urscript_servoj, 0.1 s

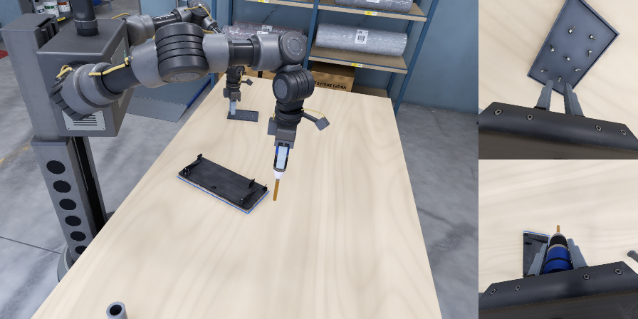R joints 125 29 -135 66 -80 38 -47, 609 -404 1048, 0 1 -100, -26 -97 -1, 35. L joints 100 39 -126 93 -60 6 -27, 545 347 790, 1 0 -100, 16 -99 0, 22. Torso joints 667. Base. Camera 402 -1124 1575, 11 80 -59, 99 -9 6
servoj([2.1876, 0.5121, -2.3536, 1.1529, -1.3922, 0.6632, -0.8193]) # right
rq_move(173) # right
servoj([1.7423, 0.6735, -2.1994, 1.6165, -1.0426, 0.1021, -0.4770]) # left
rq_move(203) # left
set_torso([0.667])
set_base([0.000, 0.000, 0.0000])

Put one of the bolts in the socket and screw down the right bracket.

servoj([2.1901, 0.5119, -2.3532, 1.1542, -1.3940, 0.6637, -0.8191]) # right
rq_move(196) # right
servoj([1.7362, 0.6732, -2.2020, 1.6149, -1.0364, 0.0982, -0.4909]) # left
rq_move(230) # left
set_base([0.000, 0.000, -0.0001])
